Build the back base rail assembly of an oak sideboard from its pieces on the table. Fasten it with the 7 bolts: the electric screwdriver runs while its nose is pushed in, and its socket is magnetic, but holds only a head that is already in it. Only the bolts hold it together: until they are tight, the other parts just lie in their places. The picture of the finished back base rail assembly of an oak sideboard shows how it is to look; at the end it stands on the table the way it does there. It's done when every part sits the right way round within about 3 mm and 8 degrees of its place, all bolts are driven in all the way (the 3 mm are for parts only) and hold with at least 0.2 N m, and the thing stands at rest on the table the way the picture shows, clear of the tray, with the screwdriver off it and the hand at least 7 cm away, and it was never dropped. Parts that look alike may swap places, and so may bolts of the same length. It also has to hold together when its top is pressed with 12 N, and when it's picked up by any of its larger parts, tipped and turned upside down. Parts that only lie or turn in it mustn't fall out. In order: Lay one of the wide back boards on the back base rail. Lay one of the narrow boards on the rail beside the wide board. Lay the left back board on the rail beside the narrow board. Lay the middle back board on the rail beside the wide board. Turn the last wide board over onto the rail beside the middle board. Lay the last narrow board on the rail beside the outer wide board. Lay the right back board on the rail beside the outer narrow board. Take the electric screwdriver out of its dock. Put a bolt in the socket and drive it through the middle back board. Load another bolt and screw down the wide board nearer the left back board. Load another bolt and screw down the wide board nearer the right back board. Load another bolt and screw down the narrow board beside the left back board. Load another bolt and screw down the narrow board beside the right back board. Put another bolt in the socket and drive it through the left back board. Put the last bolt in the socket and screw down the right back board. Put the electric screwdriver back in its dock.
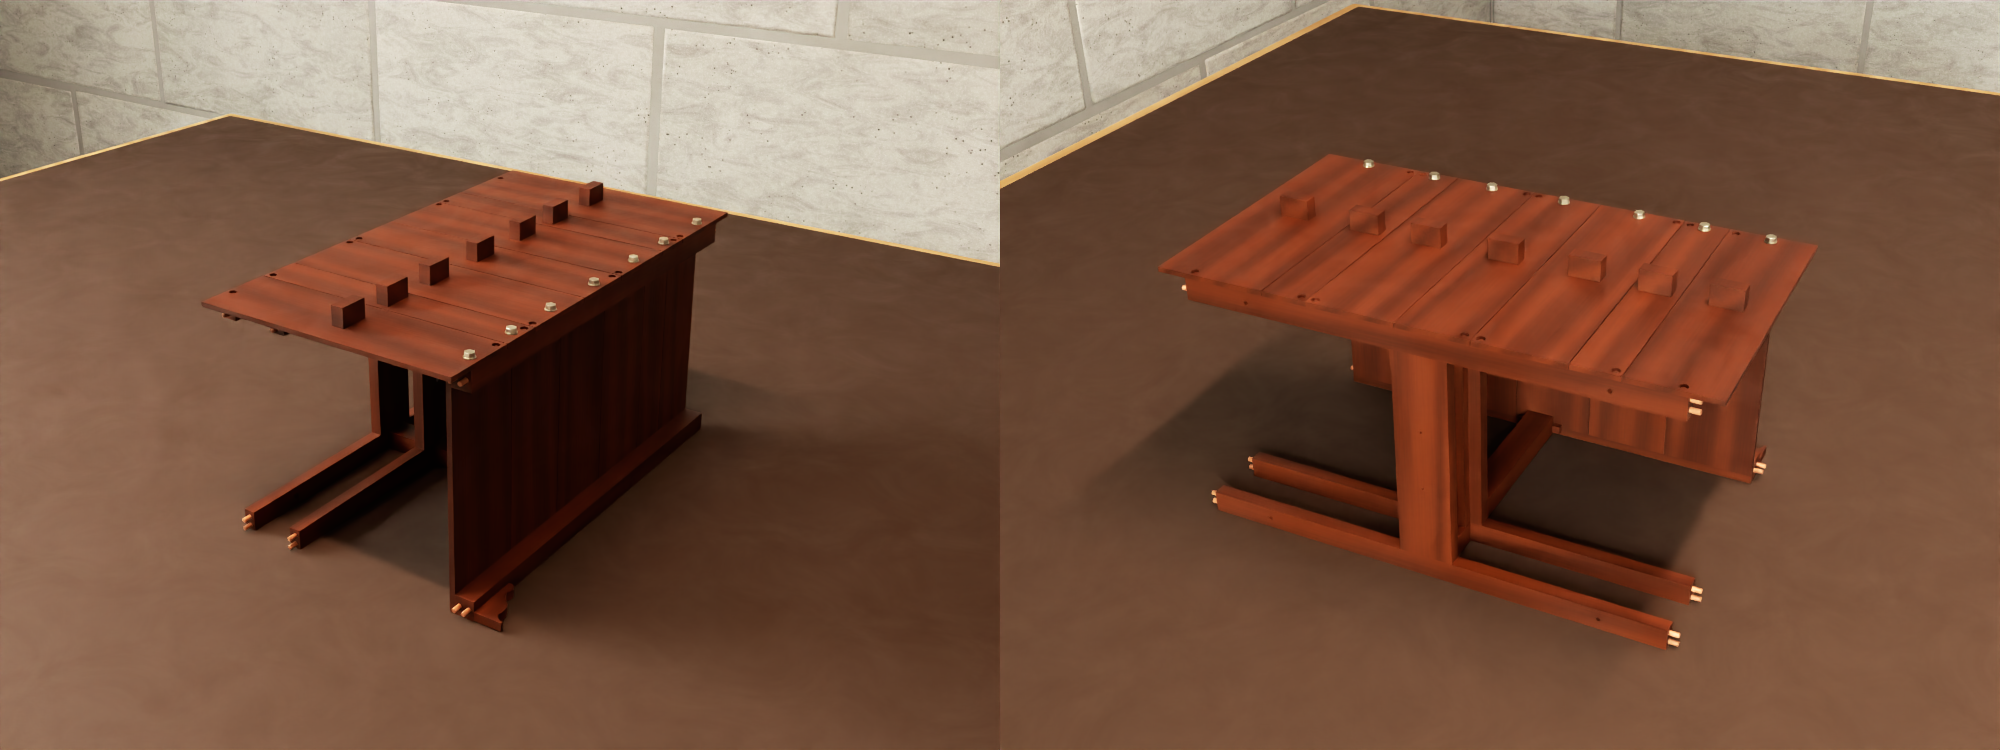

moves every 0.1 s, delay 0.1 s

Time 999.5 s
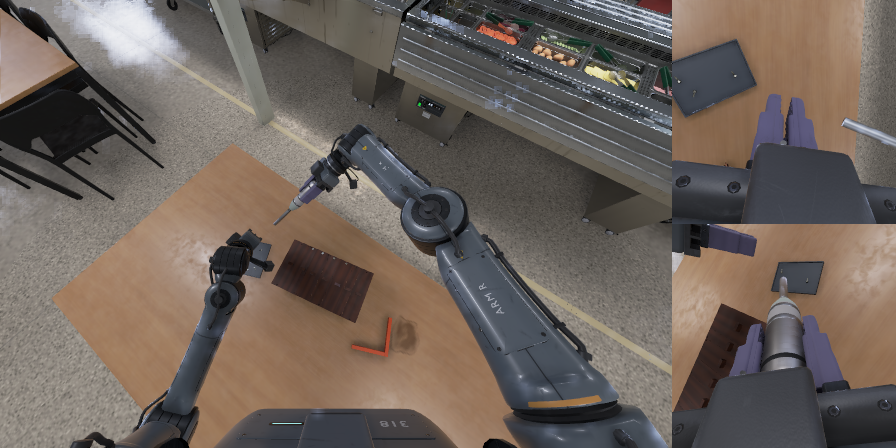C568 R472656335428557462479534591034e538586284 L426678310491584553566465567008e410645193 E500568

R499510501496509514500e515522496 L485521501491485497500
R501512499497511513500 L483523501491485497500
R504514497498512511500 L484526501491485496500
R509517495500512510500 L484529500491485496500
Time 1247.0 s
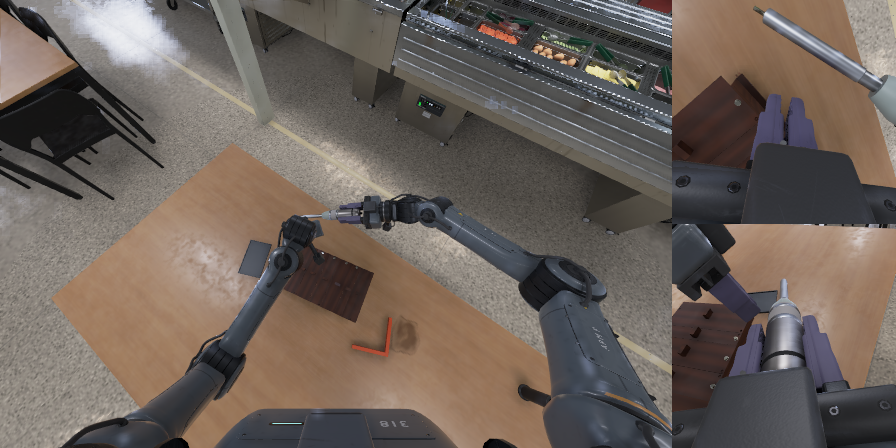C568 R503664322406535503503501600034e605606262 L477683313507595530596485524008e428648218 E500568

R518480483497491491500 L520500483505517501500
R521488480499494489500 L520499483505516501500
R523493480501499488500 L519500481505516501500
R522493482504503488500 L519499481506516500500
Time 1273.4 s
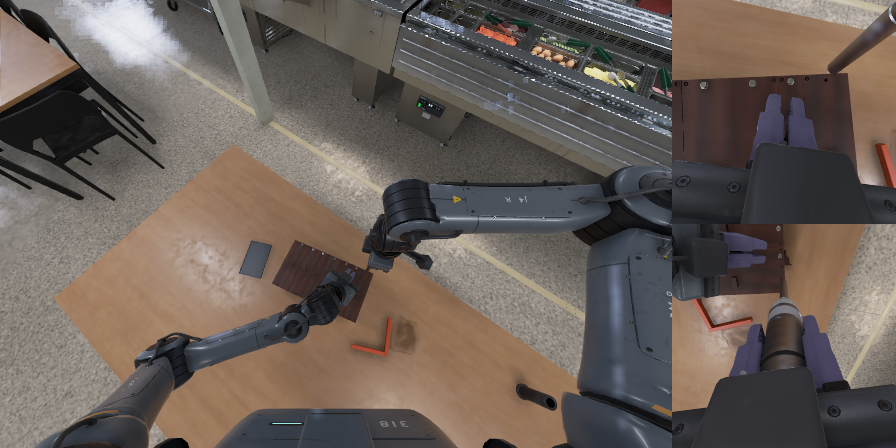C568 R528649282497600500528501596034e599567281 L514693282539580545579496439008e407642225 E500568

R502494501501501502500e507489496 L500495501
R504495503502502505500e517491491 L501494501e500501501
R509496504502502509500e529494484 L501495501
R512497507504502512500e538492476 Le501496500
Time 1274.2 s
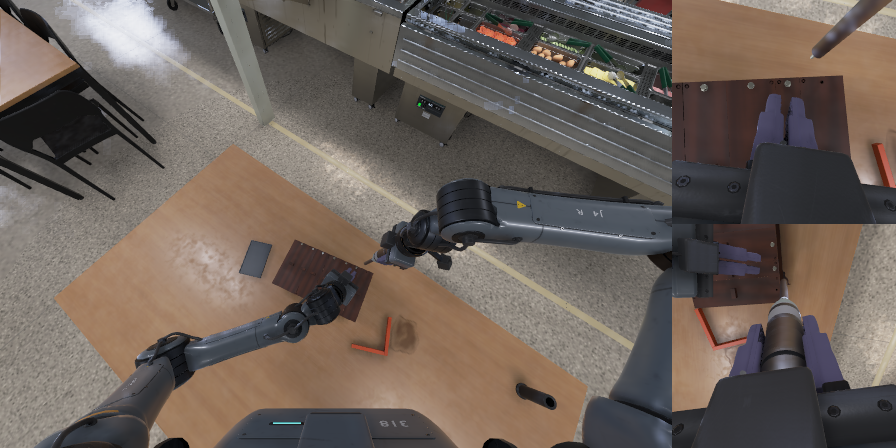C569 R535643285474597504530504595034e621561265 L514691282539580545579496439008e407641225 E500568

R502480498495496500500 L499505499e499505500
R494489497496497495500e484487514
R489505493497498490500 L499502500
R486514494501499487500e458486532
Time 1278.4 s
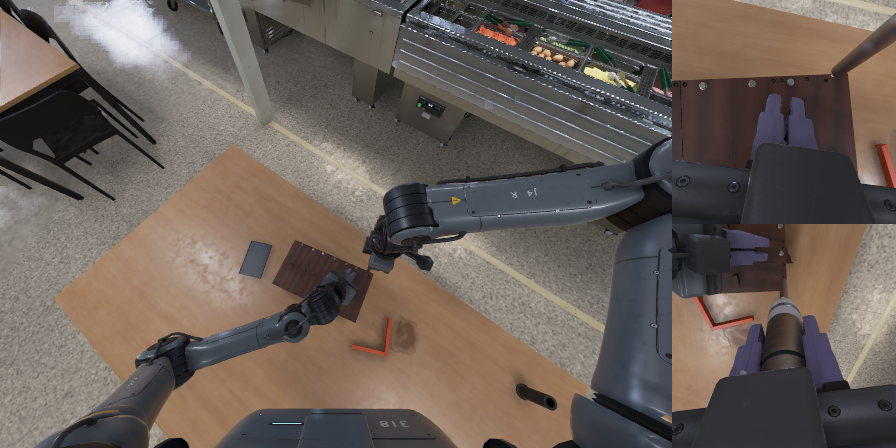C568 R528649282497600499528502596034e596553281 L514693282539580545579496439008e407642225 E500568

hold
hold
hold
hold
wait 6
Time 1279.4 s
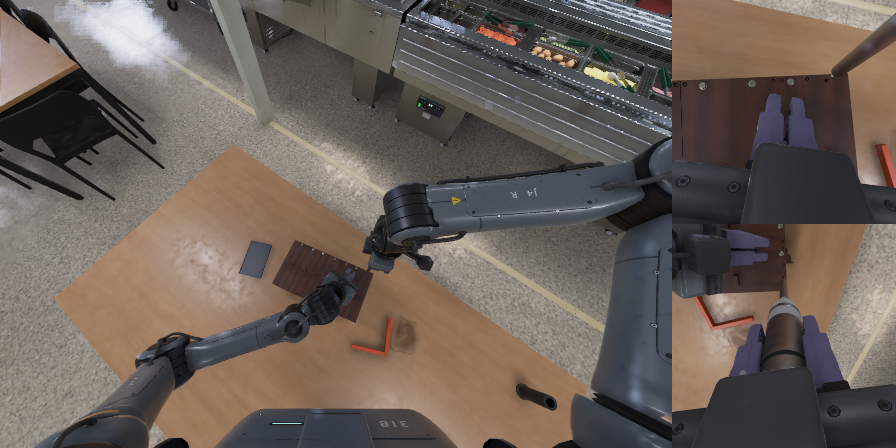C568 R528649282497600499528502596034e596553281 L514693282539580545579496439008e407642225 E500568

hold
hold
hold
hold
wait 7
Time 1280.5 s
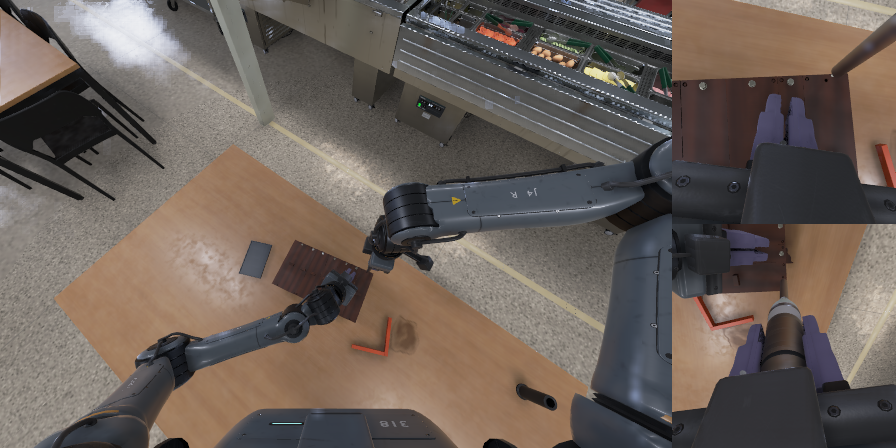C568 R528649282497600499528502596034e596553281 L514693282539580545579496439008e407642225 E500568

hold
hold
hold
hold
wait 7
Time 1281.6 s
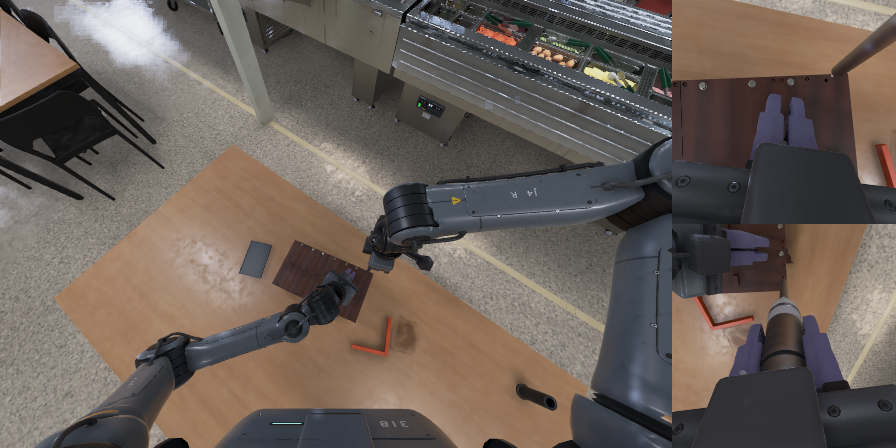C568 R528649282497600499528502596034e596553281 L514693282539580545579496439008e407642225 E500568

hold
hold
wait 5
R499501500
R499503500
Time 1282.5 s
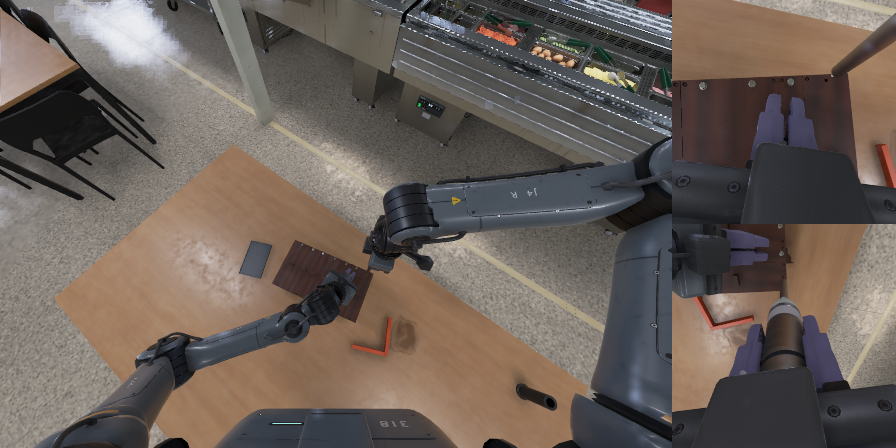C568 R528649282497600499528502596034e596553281 L514693282539580545579496439008e407642225 E500568

R499505500
R500505500
R500503500
R500501500
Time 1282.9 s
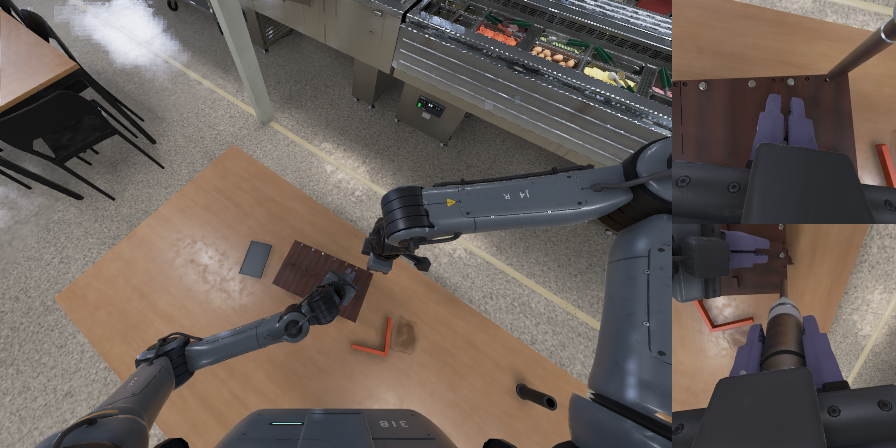C568 R528651281497600499528502596034e595555282 L514693282539580545579496439008e407642225 E500568

R500500500
R500500500
hold
hold
hold
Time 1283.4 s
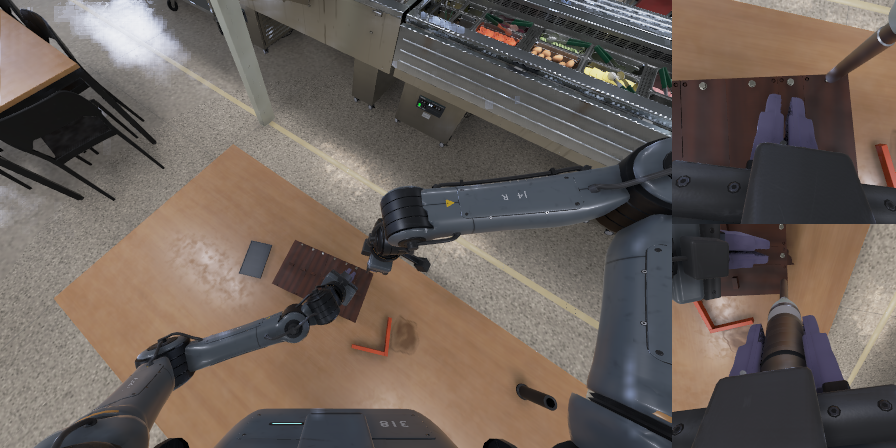C568 R528652281497600499528502596034e595555282 L514693282539580545579496439008e407642225 E500568

R500500500
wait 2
R500500501
R499500501
hold
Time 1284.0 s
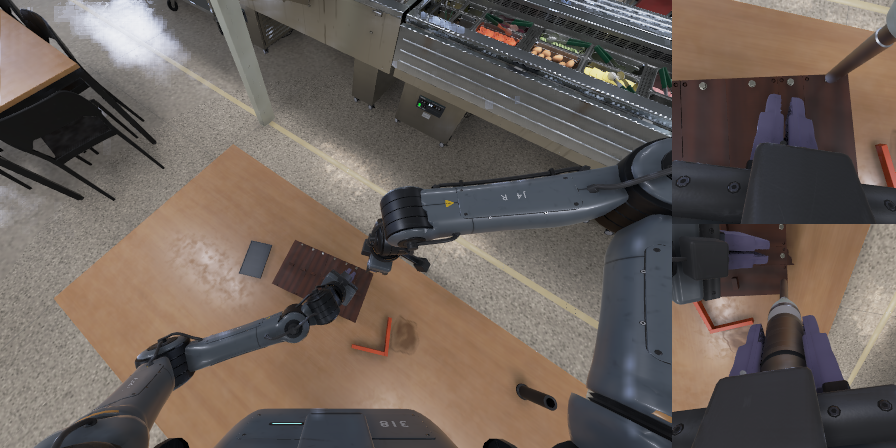C568 R528652281497600499528502596034e595556282 L514693282539580545579496439008e407642225 E500568

hold
R500500500
hold
R500499500
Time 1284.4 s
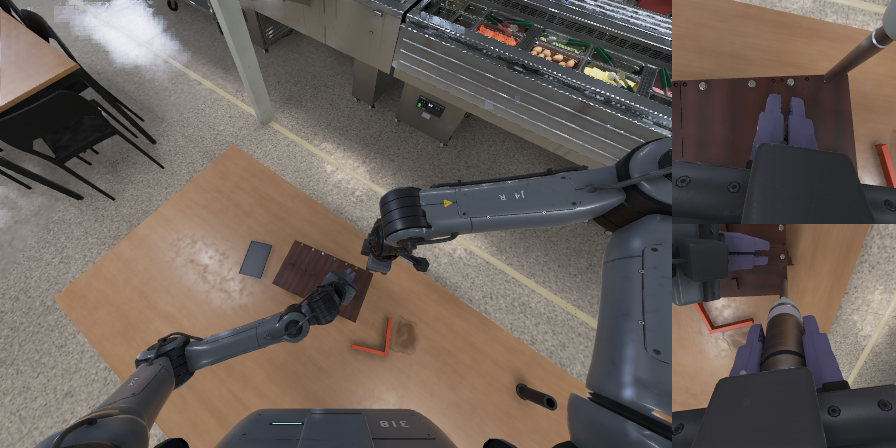C568 R527653281498600499528502596034e594556282 L514693282539580545579496439008e407642225 E500568

hold
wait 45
L500502500
L500504500
L500505500
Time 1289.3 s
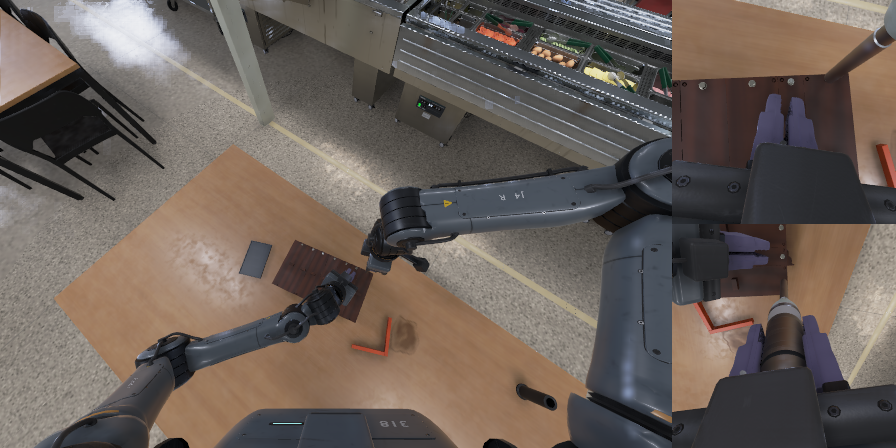C568 R527653281498600499528502596034e595556282 L514694282539580545579496439008e407642225 E500568

R501500501 L500506500
R501502501 L500506500
R500503500 L501504500
R500503500 L500503500
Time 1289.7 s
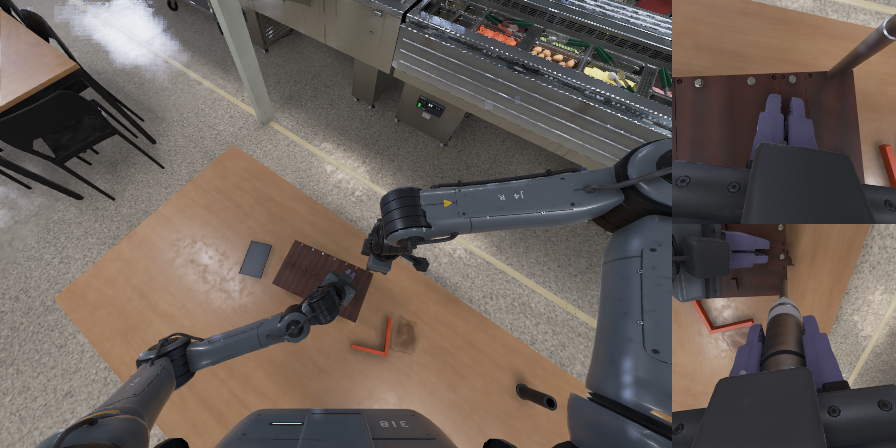C568 R528654281497600499528502596034e595557282 L514696282539580545579496439008e407642225 E500568

R500503500
R501504500
R501504500
R501504500
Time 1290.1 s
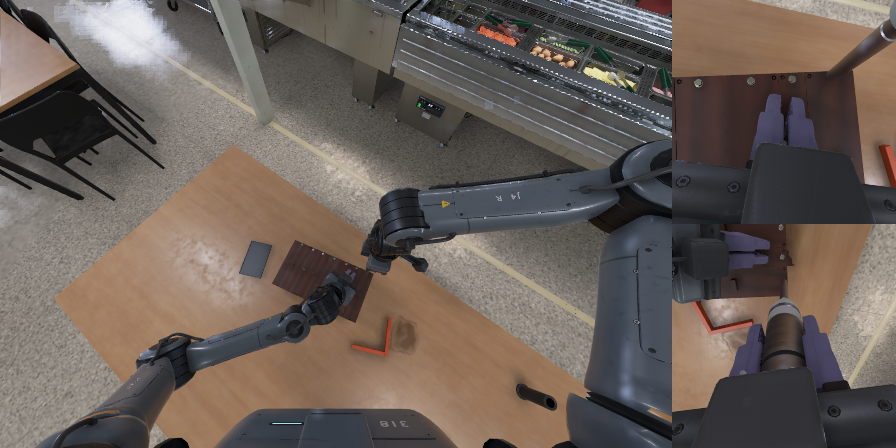C568 R528654282497600498528502596034e595557282 L514696282539580546579496439008e407642225 E500568

R501504500
hold
hold
R500504499
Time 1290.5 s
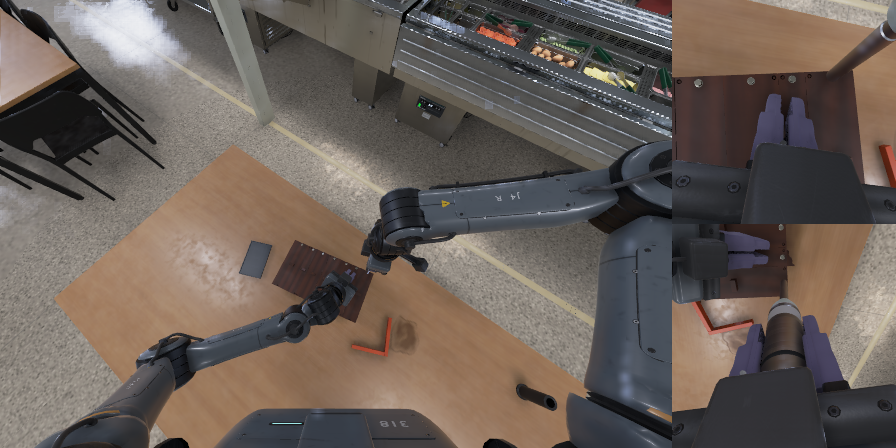C568 R528655282497600498528502596034e595557282 L514696282539580546579496439008e407642225 E500568

hold
hold
hold
hold
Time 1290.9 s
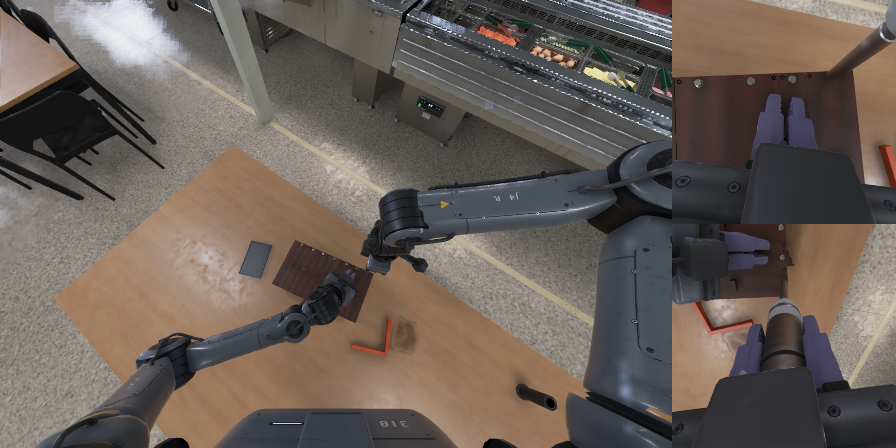C568 R527655282498600499528502596034e594557282 L514696282539580546579496439008e407642225 E500568

R501502500
R500503500
hold
hold
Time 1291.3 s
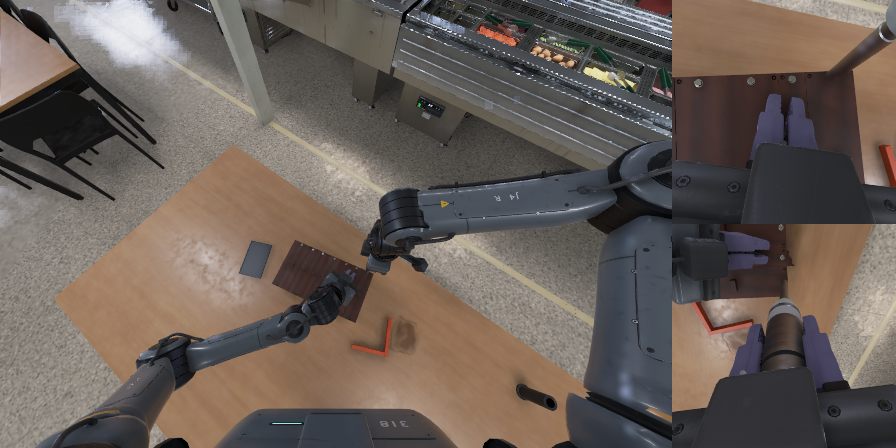C568 R527655282498600498528502596034e594558283 L514696282539580546579496439008e407642225 E500568

hold
hold
hold
hold
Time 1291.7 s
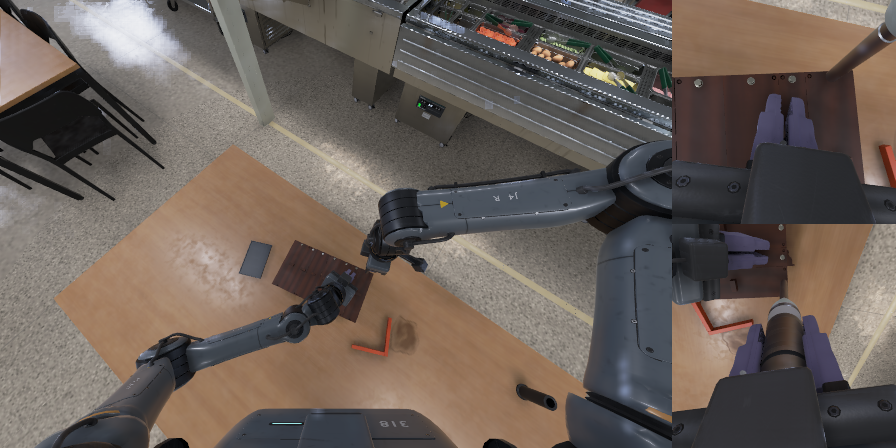C568 R527655282498600498528502596034e594558283 L514696282539580546579496439008e407642225 E500568

hold
hold
hold
hold
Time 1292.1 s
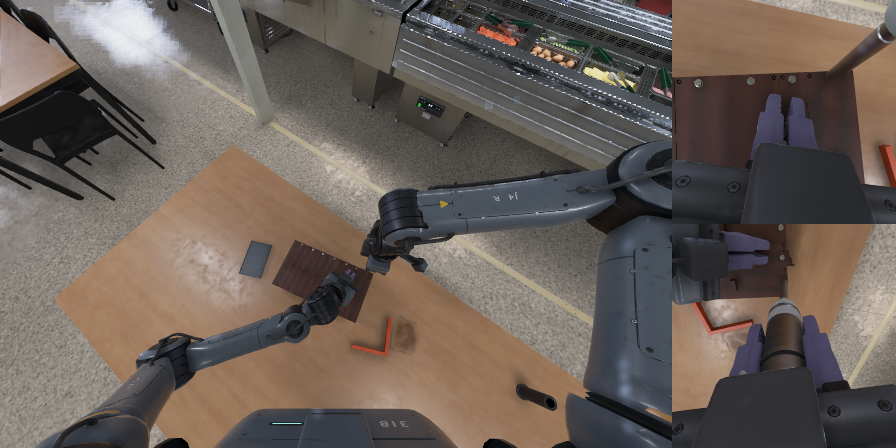C568 R527655282498600498528502596034e594558283 L514696282539580546579496439008e407642225 E500568

R501503500
R501504499
hold
hold
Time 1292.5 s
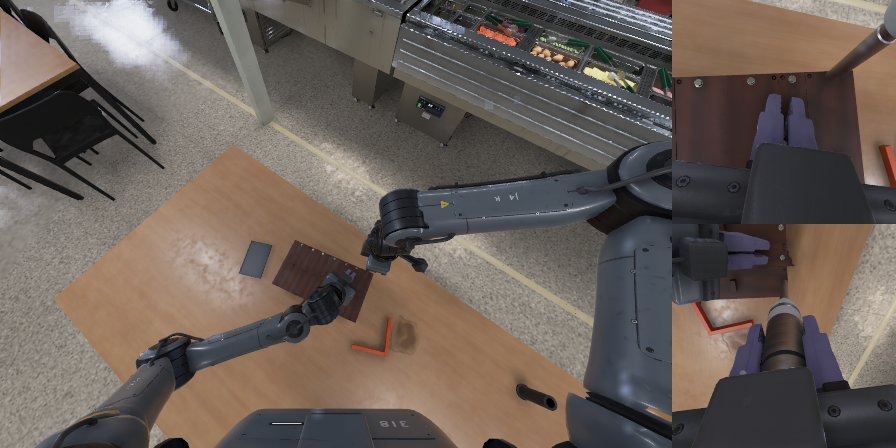C568 R528655281497600499528502596034e594558282 L514696282539580546579496439008e407642225 E500568

R500503500
Re497499501
R501504500
hold
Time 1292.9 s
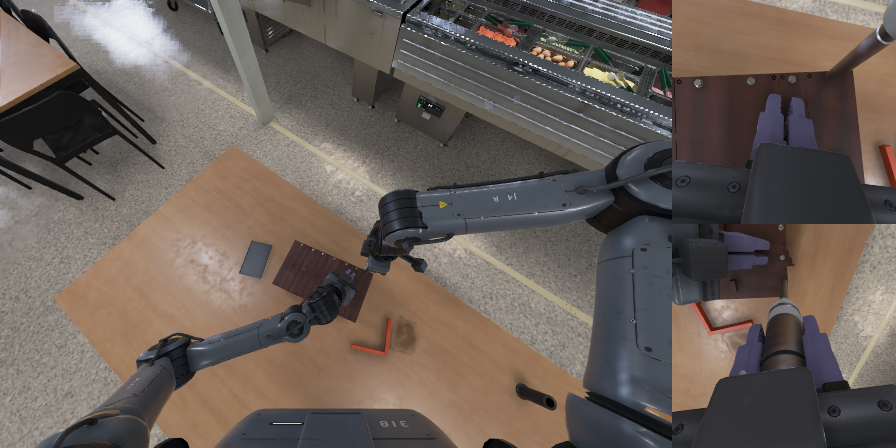C568 R528656282497600499528502596034e594557283 L514696282539580546579496439008e407642225 E500568

R500504500 L500503499
hold
hold
R501504499
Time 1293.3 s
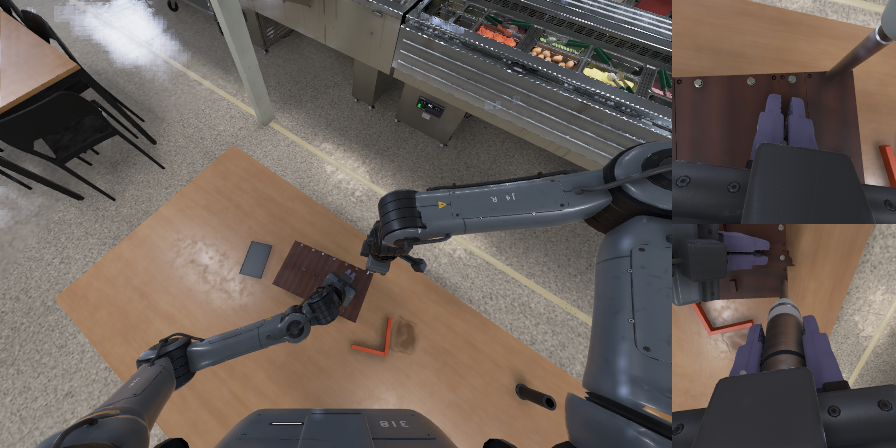C568 R527656282498600498528502596034e594558283 L514697282539580546579496439008e407642225 E500568

hold
hold
hold
hold
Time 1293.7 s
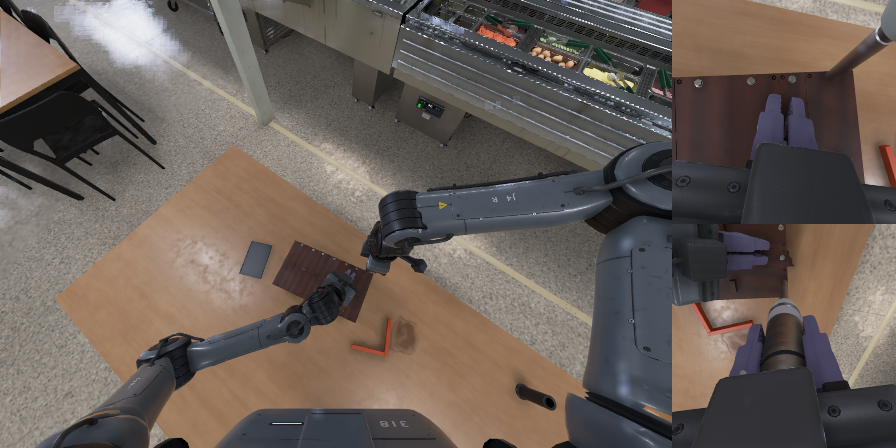C568 R528656281497600498528502596034e594558283 L514697282539580546579496439008e407642225 E500568

hold
hold
hold
hold
